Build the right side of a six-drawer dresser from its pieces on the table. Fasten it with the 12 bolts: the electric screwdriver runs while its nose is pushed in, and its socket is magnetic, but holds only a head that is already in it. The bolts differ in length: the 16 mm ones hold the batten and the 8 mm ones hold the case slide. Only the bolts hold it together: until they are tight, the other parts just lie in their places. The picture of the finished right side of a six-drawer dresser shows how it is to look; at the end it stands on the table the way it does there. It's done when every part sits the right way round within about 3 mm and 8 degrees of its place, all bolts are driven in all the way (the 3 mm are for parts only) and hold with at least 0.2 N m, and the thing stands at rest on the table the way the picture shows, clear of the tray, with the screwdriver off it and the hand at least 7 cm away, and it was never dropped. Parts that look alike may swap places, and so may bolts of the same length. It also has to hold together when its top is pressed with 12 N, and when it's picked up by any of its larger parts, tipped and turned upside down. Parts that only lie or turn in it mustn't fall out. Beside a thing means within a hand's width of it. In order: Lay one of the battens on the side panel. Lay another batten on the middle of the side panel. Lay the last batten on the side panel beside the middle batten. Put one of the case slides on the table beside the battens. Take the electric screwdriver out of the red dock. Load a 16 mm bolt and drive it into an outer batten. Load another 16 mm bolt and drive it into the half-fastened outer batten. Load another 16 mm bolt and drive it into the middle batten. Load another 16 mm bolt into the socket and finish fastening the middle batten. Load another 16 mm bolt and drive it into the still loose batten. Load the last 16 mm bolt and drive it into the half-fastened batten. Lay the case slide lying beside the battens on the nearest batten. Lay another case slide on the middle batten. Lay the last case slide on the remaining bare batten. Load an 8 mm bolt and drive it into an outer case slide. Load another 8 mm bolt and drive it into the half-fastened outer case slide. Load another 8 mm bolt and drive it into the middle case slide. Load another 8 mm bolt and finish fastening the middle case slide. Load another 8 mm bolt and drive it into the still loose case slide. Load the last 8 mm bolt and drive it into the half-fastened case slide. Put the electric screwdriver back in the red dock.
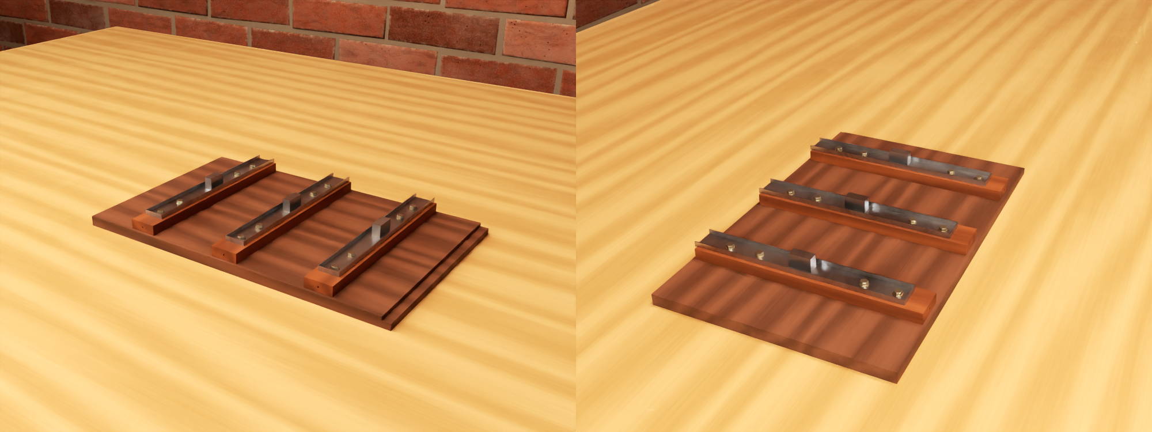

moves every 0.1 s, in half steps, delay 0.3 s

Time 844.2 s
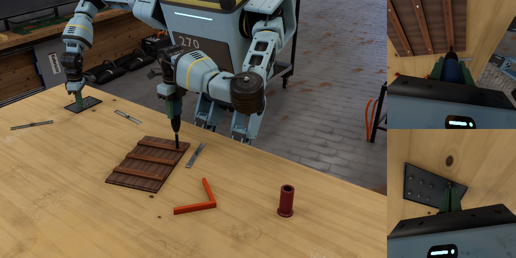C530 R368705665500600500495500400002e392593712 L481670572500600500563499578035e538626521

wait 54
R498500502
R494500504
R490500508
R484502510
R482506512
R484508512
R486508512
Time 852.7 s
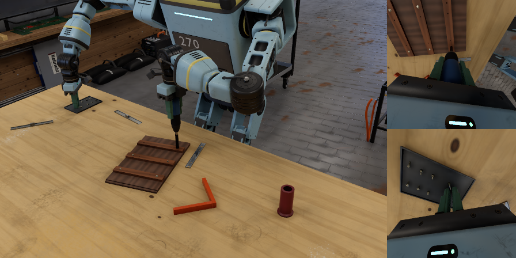C530 R363708669500600500496500400006e391594711 L481670572500600500563499578035e538626521

R508486500
R506490500
hold
hold
R500500500
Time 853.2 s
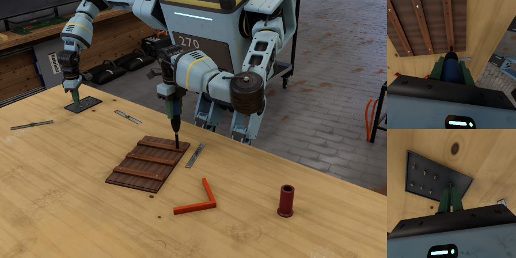C530 R364704669500600500495500400006e395596717 L481670572500600500563500578035e538626521

hold
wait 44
R500504500
R502508500500502500500
R502508500500504500500
R500506500
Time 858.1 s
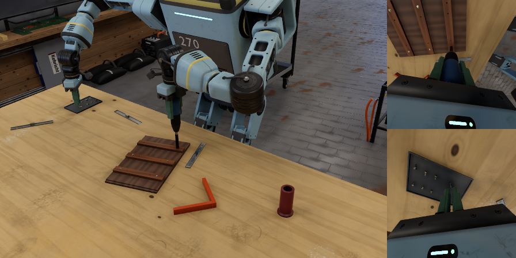C530 R364703669500600500495500400006e395596717 L481670572500600500563499578035e538626521

R500506500500502500500
R500508500
R500508500
R500508500
R500508500
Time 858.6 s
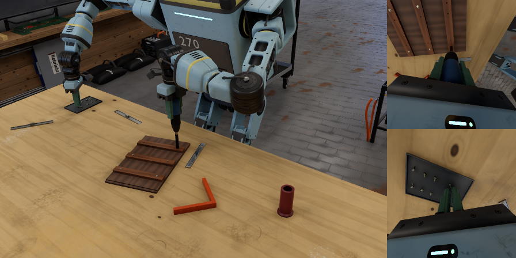C530 R365705669500600500493500400006e393595714 L481670572500600500563499578035e538626521

R500506500
R500504500
R498504500
R498504502
R500504502
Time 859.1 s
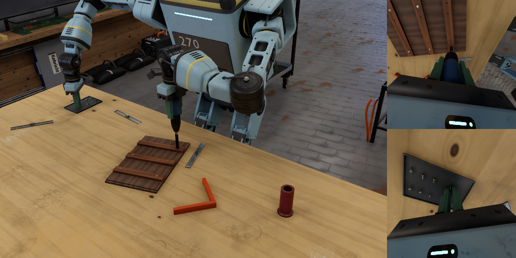C530 R365707669500600500493500400006e392594712 L481670572500600500563499578035e538626521

hold
R500500500
hold
hold
hold
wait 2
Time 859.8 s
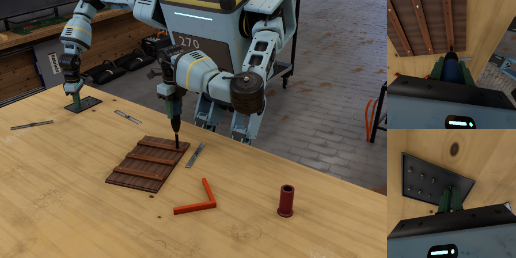C530 R364708669500600500493500400006e391594711 L481670572500600500563499578035e538626521

R500500502500500500493
hold
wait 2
R500498500
R500494500
R500488500
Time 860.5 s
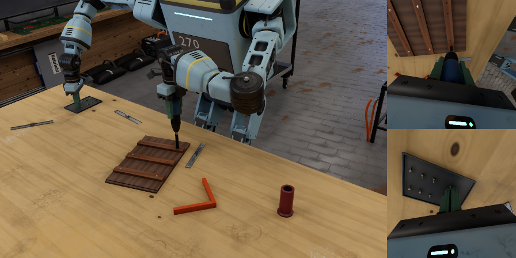C530 R365708669500600500493500400002e391594711 L481670572500600500563499578035e538626521

R500478502
R502474500
hold
R500496500
hold
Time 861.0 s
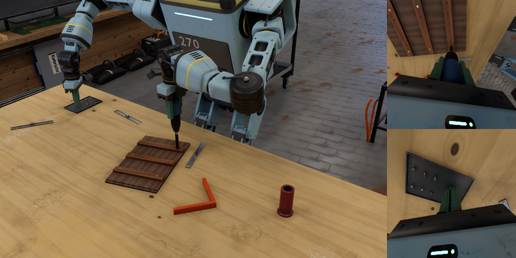C530 R364704669500600500493500400002e393595715 L481670572500600500563499578035e538626521

hold
hold
hold
hold
hold
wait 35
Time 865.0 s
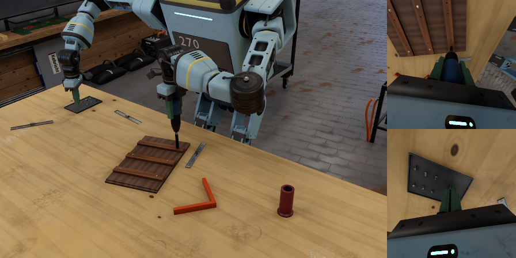C530 R365703669500600500493500400002e395597718 L481670572500600500563499578035e538626521

hold
hold
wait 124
R502496500e502500504
R508490498500502500500e506502510
R522484490498504498500e500482500
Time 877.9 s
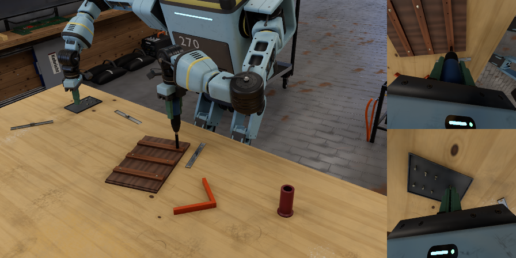C530 R365703669500600500493500400002e395597718 L481670572500600500563499578035e538626521

R540482483496506496500e492456486 Le498504498
R560484477494508492500
R580486469492512488500
R585482461490514490500
R595496463490514488500
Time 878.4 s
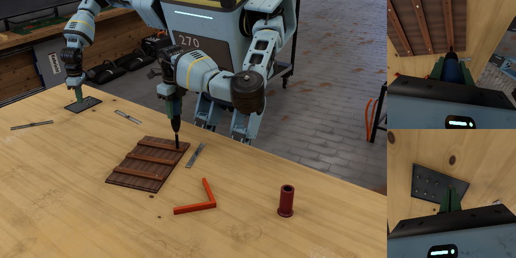C530 R373701666504600498489498401002e395591717 L481671572501600500563499578035e538626521

R591496459490514486500
R589496455490514486500
R587496453490512486500
R589498453490512486500
R585498453492514486500
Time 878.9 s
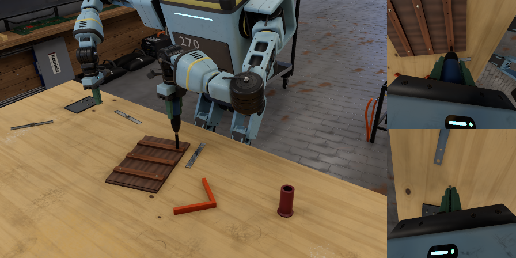C530 R394698656512599489477492403002e395589717 L481670572500600500563500578035e538626521

R583496449492514486500
R579496447492512486500
R579496443492512486500
R579498441492512486500
R579498441492512486500
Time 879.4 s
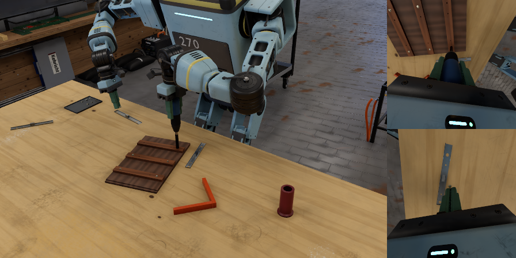C530 R418697642523595479463488408002e402612725 L481670572500600500563500578035e538626521

R579498437494514484500
R575500435494514484500
R573502433494512484500
R571502435494510484500
R569502435494512484500
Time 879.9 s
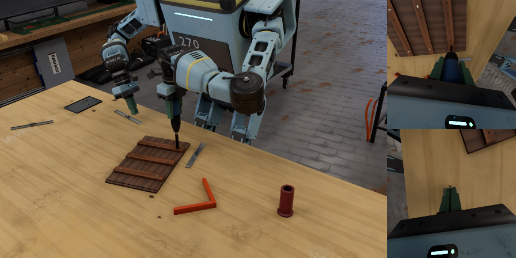C530 R440697623533589468449488415002e414645717 L481670572500600500563500578035e538626521

R569504433494512484500e553568447
R567502431494512484500
R563502429494512484500
R563504425494510484500
R563506425496510482500
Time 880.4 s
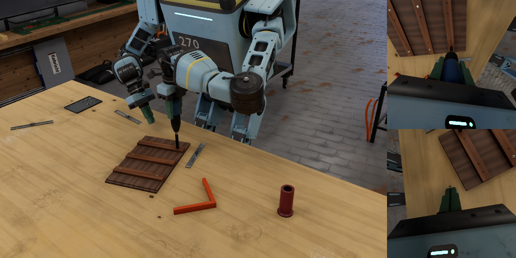C530 R458697606542582461440492420002e423661705 L481670572500600500563499578035e538626521

R555508433496510484500
R543512443496508488500
R531518458496506492500
R518524476498504494500
R508526492
